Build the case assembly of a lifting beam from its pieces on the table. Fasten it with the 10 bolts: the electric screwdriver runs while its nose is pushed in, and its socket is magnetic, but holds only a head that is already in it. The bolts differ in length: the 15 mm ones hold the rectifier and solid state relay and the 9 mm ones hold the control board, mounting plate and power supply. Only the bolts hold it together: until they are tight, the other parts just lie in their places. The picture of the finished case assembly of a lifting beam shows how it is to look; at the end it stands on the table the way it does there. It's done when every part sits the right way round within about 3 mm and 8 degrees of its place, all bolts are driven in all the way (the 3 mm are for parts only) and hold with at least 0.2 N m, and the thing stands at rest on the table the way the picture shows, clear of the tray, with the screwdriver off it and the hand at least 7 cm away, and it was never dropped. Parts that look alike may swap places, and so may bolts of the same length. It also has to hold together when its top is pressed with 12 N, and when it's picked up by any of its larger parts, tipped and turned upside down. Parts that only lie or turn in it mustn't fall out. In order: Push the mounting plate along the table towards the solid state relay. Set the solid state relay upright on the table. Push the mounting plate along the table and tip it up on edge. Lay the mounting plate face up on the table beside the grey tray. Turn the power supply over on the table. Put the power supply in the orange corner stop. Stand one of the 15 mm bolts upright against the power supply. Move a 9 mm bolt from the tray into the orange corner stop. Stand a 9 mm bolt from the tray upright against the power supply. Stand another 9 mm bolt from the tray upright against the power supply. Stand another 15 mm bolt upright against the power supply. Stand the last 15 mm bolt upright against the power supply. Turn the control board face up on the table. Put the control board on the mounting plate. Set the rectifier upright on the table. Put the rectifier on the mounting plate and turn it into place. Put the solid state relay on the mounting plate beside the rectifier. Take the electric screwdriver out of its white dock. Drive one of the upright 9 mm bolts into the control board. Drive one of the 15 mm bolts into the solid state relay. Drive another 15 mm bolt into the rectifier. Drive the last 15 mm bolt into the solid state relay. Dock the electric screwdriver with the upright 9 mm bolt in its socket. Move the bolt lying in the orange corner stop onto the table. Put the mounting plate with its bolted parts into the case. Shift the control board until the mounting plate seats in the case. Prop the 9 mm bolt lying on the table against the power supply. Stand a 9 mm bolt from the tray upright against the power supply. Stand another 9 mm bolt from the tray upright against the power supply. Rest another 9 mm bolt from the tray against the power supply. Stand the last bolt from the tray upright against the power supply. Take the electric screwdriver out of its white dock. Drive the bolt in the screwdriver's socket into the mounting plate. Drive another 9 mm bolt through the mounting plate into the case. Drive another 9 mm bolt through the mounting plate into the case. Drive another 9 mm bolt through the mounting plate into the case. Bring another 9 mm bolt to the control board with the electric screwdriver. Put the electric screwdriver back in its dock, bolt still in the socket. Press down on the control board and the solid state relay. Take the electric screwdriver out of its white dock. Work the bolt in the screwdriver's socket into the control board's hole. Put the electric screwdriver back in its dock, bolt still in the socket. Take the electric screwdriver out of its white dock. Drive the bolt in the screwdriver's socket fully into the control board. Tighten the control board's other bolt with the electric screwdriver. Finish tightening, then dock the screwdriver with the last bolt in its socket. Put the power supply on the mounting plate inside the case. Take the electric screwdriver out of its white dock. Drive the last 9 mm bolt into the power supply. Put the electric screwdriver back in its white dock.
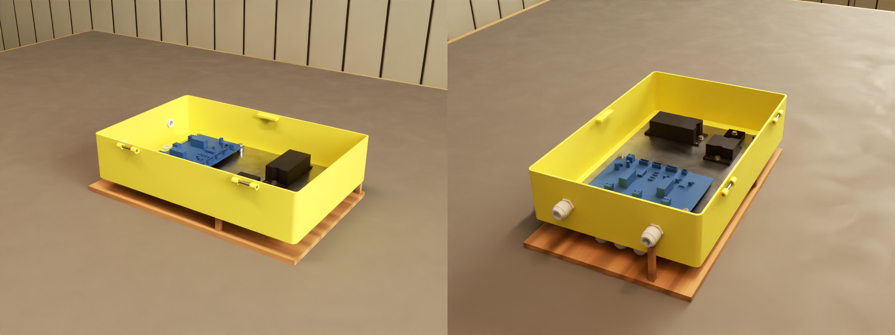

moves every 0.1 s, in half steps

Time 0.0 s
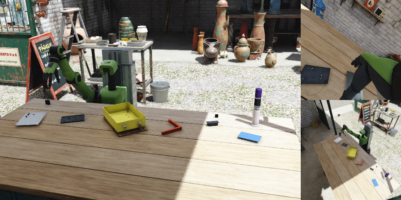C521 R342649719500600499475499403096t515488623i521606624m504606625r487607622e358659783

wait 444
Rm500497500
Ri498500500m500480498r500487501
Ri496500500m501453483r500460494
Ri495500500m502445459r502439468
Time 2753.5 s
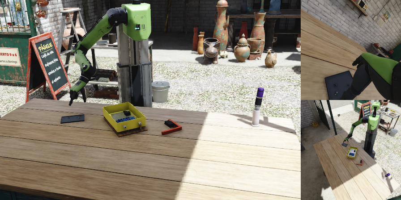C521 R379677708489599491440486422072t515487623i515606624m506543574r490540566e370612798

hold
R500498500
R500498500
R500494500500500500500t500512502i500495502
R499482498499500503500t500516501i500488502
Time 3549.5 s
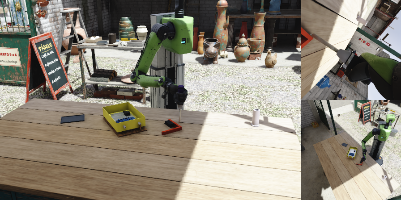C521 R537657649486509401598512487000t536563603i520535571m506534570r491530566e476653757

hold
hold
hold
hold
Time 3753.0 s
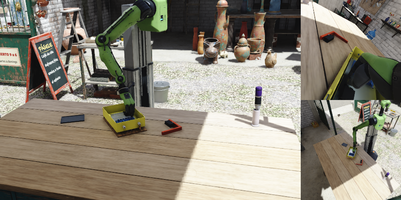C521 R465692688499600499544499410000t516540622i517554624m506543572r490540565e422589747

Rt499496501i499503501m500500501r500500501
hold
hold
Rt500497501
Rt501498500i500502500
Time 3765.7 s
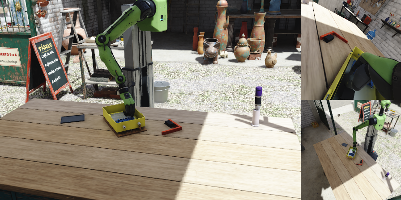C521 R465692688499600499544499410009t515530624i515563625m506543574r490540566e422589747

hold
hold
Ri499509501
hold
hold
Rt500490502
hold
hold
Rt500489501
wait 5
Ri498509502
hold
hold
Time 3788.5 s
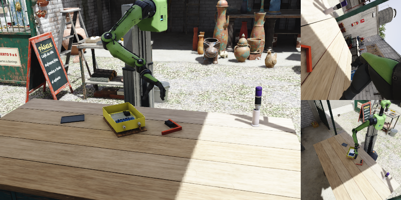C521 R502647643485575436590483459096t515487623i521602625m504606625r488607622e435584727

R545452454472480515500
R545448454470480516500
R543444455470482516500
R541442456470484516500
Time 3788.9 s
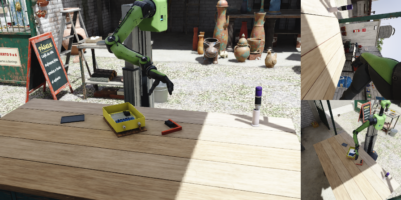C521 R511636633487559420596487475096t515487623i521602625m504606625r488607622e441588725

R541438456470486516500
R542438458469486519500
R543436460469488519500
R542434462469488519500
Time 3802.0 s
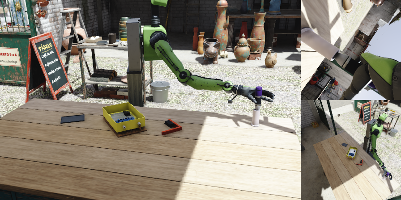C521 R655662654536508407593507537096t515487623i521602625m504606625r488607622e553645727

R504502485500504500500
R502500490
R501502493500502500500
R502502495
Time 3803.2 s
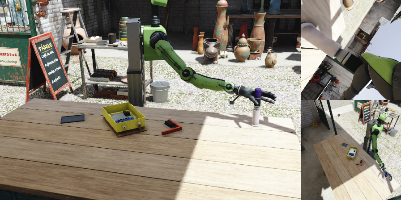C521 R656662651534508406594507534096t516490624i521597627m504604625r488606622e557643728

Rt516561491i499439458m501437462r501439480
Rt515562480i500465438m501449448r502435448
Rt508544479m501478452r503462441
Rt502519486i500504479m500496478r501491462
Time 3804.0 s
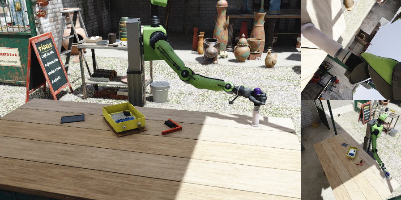C521 R655662651534508406593508535000t534560603i520538576m505539575r490534572e556643728

R507496497t501507495i501506485m500502487r500504484
R507488497i501506484m500502486r500505483
R508476498501502497500t500508495i501507484m501503485r500506483
R508460498501504497500t500508495i501507483m501504484r500507482
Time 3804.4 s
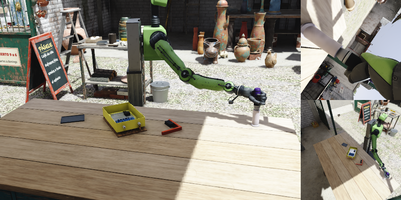C521 R655662651534508406594509534000t534561602i520538575m505538574r491534571e556644727

R506438499502506499500t500509495m500504483r500507481
R505422497502508499500t500510495i500506482m500505482
R503412496503508496500
R503410496503508496500t499511495m500505482r499507480
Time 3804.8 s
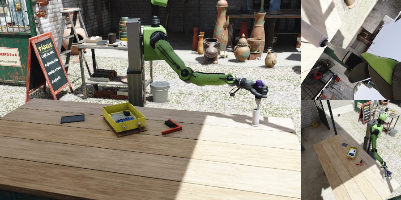C521 R656649652530508405595510530000t535562603i520537574m506538574r491534570e555642726

R501412497503508496500i500506482m500504481
R501416497502508495500t499512494i500506481r499506479
R497434504t499513492
R494450512502502495500r500507479
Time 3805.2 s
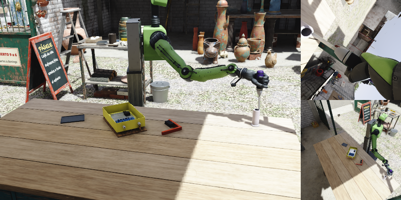C521 R655635652525509404596510526000t534562604i520537574m505537573r490533569e556638724

R487468524501500497500i501506481m500505481
R485478538501498497500m500505480r500507479
R488488535i501506480
Rr500507478
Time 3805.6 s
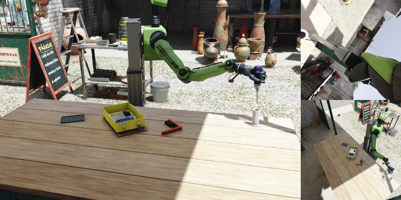C521 R653631658526508404596508527000t535562604i520537574m505537573r491532569e551640722

R500498504500500500500m501505479
Ri501506480
Ri501506479r500508478
R500498504503500501500t499513491m500505478
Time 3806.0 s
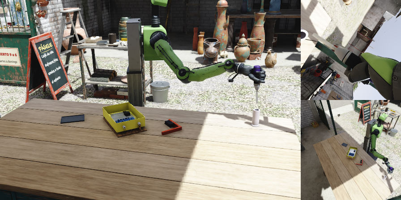C521 R653631658526508404596509527000t535562604i520536574m506536572r491532569e551640722

hold
Ri500506479
Ri500506478
Rt498512492
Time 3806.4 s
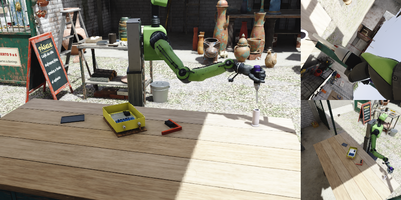C521 R653631658526508404596509527000t535562603i520536573m505536572r491531568e551640722

Rr499508478
hold
Rt498512493
hold
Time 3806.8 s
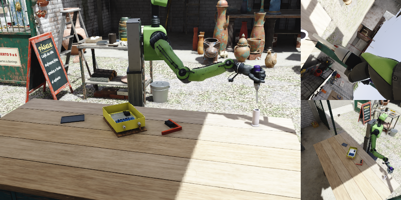C521 R653631658526508404596509527000t535562603i520536573m505536572r491531568e551640722

hold
hold
Rr500508478
hold
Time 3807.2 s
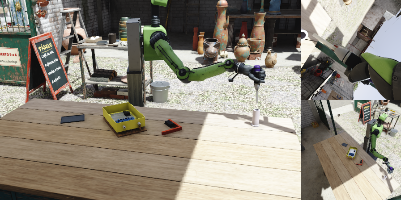C521 R653631658526508404596509527000t535562604i520536573m505536572r491531568e551640722

hold
hold
hold
Rt498512493
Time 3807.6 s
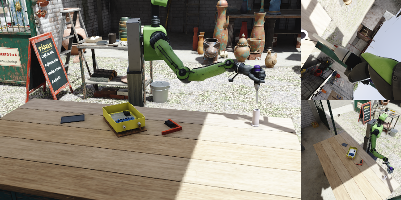C521 R653631658526508404596509527000t535562604i520536573m505536572r491531568e551640722

Ri501506478
hold
hold
hold
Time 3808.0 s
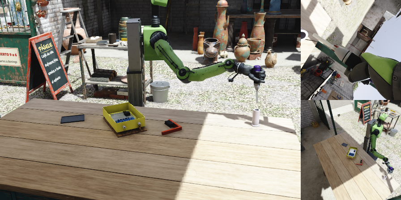C521 R653631658526508404596509527000t535561605i520536573m505536572r491531568e551640722

hold
hold
hold
hold
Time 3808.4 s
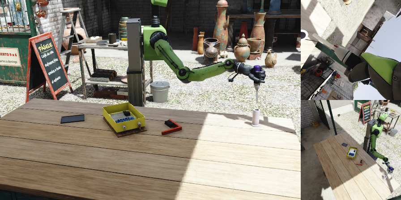C521 R653631658526508404596509527000t535561605i520536573m505536572r491531568e551640722

hold
hold
hold
hold
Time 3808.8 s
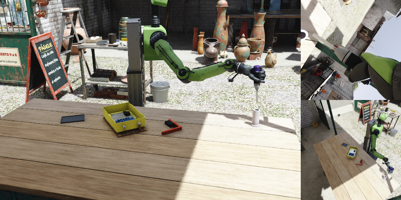C521 R653631658526508404596509527000t535561605i520536573m505536572r491531568e551640722

hold
hold
Rt497513492
hold
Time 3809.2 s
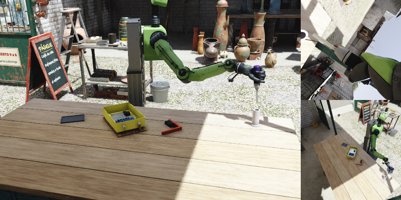C521 R653631658526508404596509527000t535562605i520536573m505536572r491531568e551640722

hold
hold
hold
hold
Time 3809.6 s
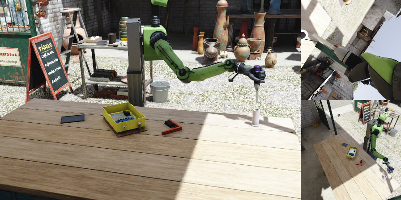C521 R653631658526508404596509527000t534562605i520536573m505536572r491531568e551640722

Rt498513491
Rm501505478
hold
hold
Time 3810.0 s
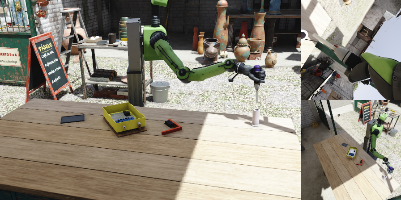C521 R653631658526508404596509527000t534562604i520536573m506535572r491531568e551640722

hold
hold
hold
Rt499512493
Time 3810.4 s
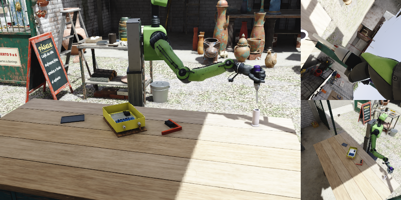C521 R653631658526508404596509527000t534562604i520536573m506535572r491531568e551640722

hold
hold
hold
hold
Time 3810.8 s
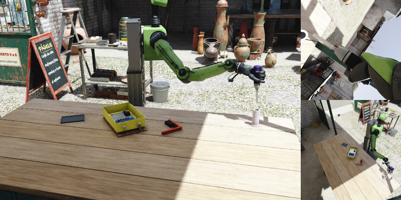C521 R653631658526508404596509527000t535562604i520536573m506535572r491531568e551640722

hold
hold
hold
Rt498512492m500505479
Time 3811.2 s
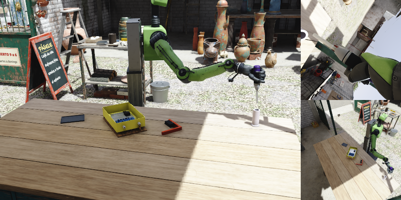C521 R653631658526508404596509527000t535562604i520536573m506535572r491531568e551640722

hold
hold
hold
Rt497512493
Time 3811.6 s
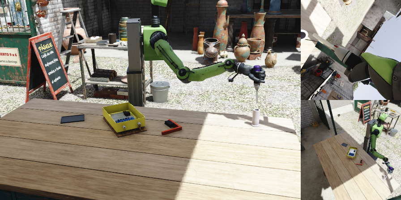C521 R653631658526508404596509527000t535562604i520536573m505535572r491531568e551640722

hold
hold
hold
hold
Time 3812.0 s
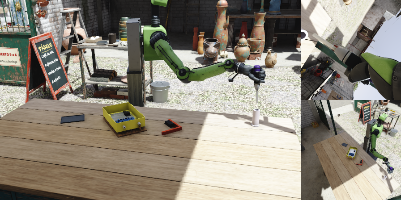C521 R653631658526508404596509527000t534562604i520536573m505535572r491531568e551640722

Rt498512492
hold
hold
hold
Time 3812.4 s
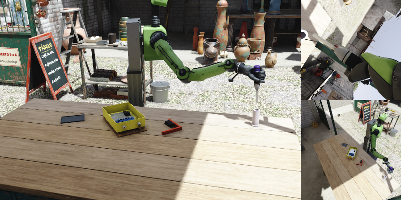C521 R653631658526508404596509527000t535562604i520536573m505535572r491531568e551640722

hold
hold
hold
Rt498512493
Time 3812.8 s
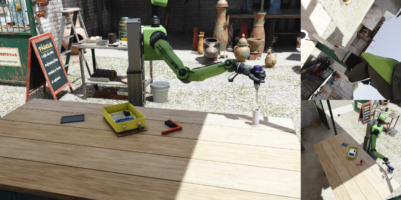C521 R653631658526508404596509527000t535562604i520536573m505535572r491531568e551640722

hold
hold
hold
hold
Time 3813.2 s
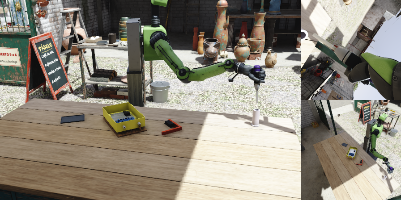C521 R653631658526508404596509527000t535562604i520536573m505535572r491531568e551640722

hold
hold
hold
hold
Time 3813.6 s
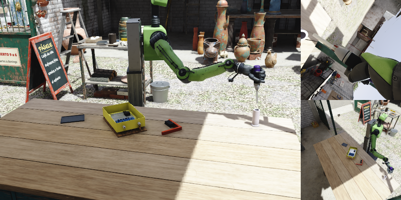C521 R653631658526508404596509527000t535562604i520536573m505535572r491531568e551640722

hold
hold
Rt499512492
hold
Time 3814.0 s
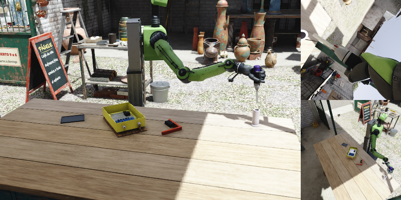C521 R653631658526508404596509527000t535562604i520536573m505535572r491531568e551640722

hold
Rt498512493
hold
hold
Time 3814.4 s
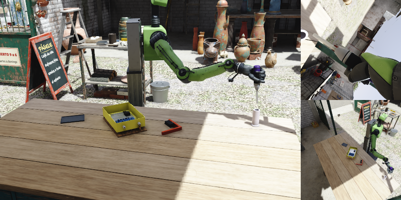C521 R653631658526508404596509527000t535562604i520536573m505535572r491531568e551640722

hold
hold
hold
hold
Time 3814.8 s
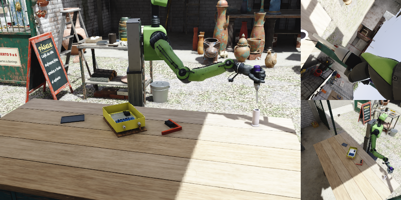C521 R653631658526508404596509527000t535561605i520536573m505535572r491531568e551640722

hold
hold
hold
hold
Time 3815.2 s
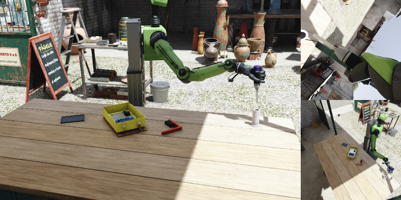C521 R653631658526508404596509527000t535561605i520536573m505535572r491531568e551640722

hold
hold
Rt498512492
hold
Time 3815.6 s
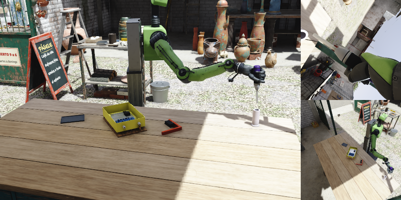C521 R653631658526508404596509527000t535562604i520536573m505535572r491531568e551640722

hold
hold
hold
Ri500507479
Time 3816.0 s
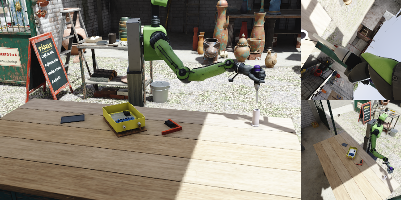C521 R653631658526508404596509527000t535562604i520536573m505535572r491531568e551640722

hold
hold
hold
hold
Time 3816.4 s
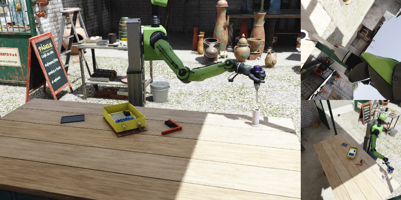C521 R653631658526508404596509527000t535562604i519536573m505535572r491531568e551640722

hold
hold
hold
hold
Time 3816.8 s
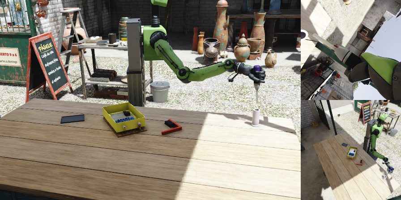C521 R653631658526508404596509527000t535562604i519536573m505535572r491531568e551640722

Rt499511493
hold
hold
Ri501506479
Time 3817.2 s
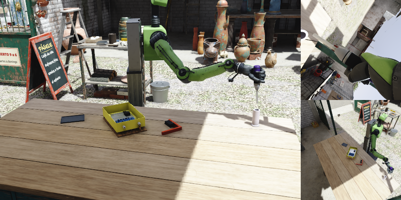C521 R653631658526508404596509527000t535562604i519536573m505535572r491531568e551640722

hold
hold
hold
hold
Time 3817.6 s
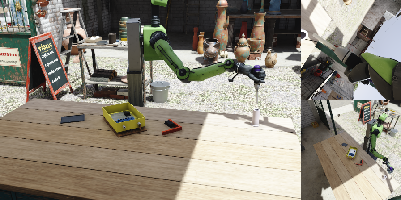C521 R653631658526508404596509527000t535562604i520536573m505535572r491531568e551640722

hold
hold
hold
hold
